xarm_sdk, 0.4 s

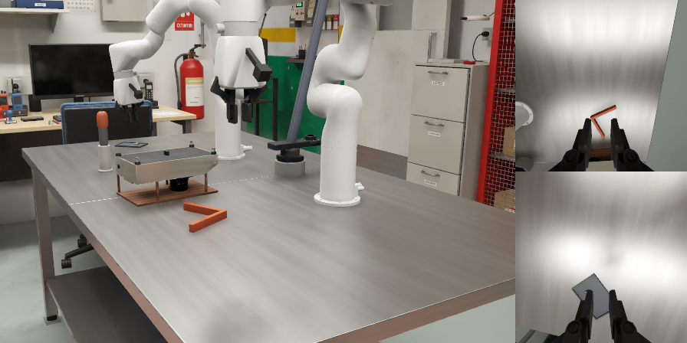R 321 -660 134, -11 9 -99, 98 17 -9, 21. L 441 481 291, 0 0 -100, 100 0 0, 25. Camera 983 1499 439, -48 -84 -23, -87 50 0
right.set_servo_cartesian([321.1, -659.6, 134.0, -174.6, -6.1, 99.3])
right.set_gripper_position(199)
left.set_servo_cartesian([441.4, 481.0, 290.5, 179.8, -0.2, 89.9])
left.set_gripper_position(242)

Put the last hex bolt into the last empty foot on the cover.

right.set_servo_cartesian([291.5, -695.9, 96.6, -177.8, -6.9, 111.0])
left.set_servo_cartesian([441.4, 481.2, 290.5, 180.0, -0.1, 89.9])
